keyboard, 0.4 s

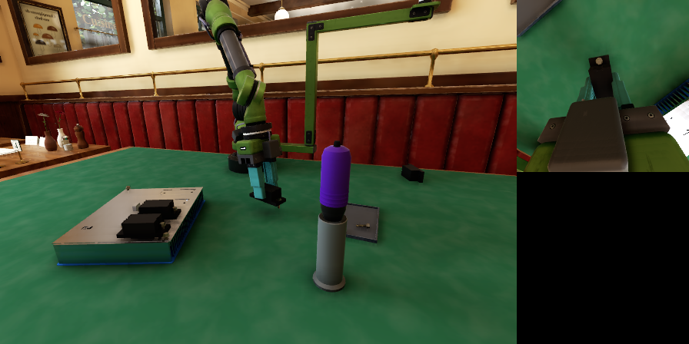R 10 225 547, 12 99 -11, -70 0 -72, 33. Camera 283, -1 31 95, 100 4 0

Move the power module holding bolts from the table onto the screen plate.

> a36 r23 s4 i2 e24 j1 x33
